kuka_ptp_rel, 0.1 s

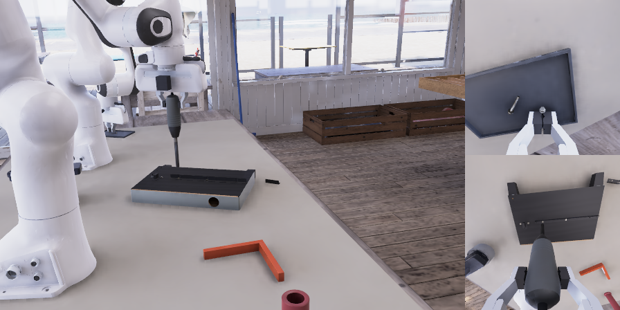R joints 27 -14 24 144 8 47 -13, 340 -13 263, 1 3 -100, 85 -53 0, 38. L joints -63 23 -13 149 32 9 -61, 108 768 18, 0 0 -100, -72 69 0, 2. Camera 260 -1189 486, 19 93 -31, 98 -21 -4

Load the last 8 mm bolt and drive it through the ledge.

R: GRIP(0.0)
L: PTP_REL {A1 1.85, A2 -1.54, A3 -1.93, A4 0.63, A5 -1.48, A6 1.04, A7 1.43}
L: GRIP(3.9)
